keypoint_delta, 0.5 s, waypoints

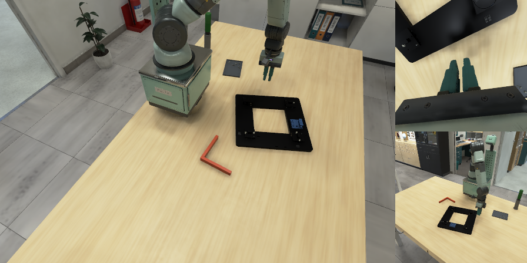R 323 640 818, 7 100 -3, -93 8 36, 12. Camera 743, -1 79 61, 100 1 0

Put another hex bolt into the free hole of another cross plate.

R403536639559465600562467606
